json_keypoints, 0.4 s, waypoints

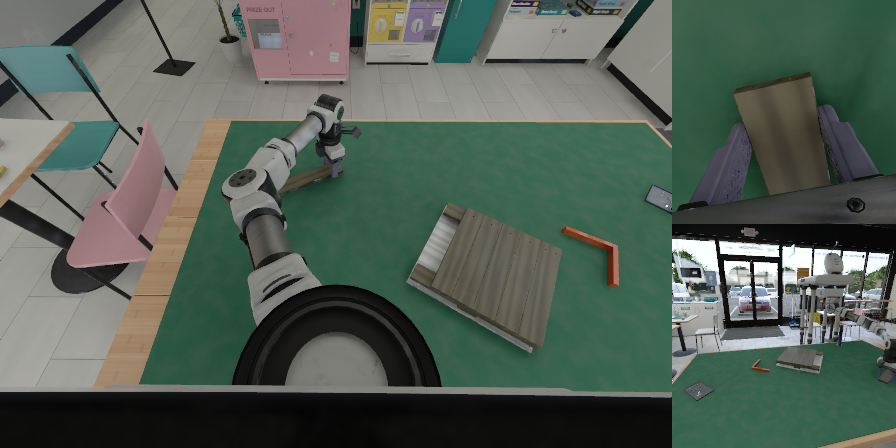R 881 23 14, 0 0 -100, -89 -46 0, 51. Base. Camera 239 0 668, 53 0 -85, 1 -100 0
{"arm": {"points": [880.9, 22.9, 134.3, 912.5, 39.1, 14.3, 849.2, 6.7, 14.3]}, "base": [0.0, 0.0, 0.000]}

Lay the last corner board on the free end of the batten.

{"arm": {"points": [880.8, 22.7, 152.0, 908.0, 36.6, 32.0, 853.7, 8.8, 32.0]}, "base": [0.0, -0.2, 0.000]}
